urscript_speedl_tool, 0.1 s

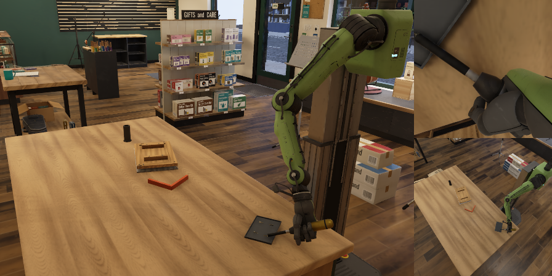R 315 702 964, -20 27 -94, 42 89 17, 0, tips 35 65 102, 20 39 66, 6 38 66, -10 36 60. Base. Camera 750, 0 34 94, 100 -1 0

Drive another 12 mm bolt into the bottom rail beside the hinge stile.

speedl(in_tool([0.004, 0.003, 0.000, 0.00, 0.00, 0.00]), a=5)
rq_move(255)
set_thumb([0.000, 0.000, 0.000])
set_index([0.000, 0.000, 0.000])
set_middle([0.000, 0.000, 0.000])
set_ring([0.000, 0.000, 0.000])
set_base([0.000, 0.000, 0.00])
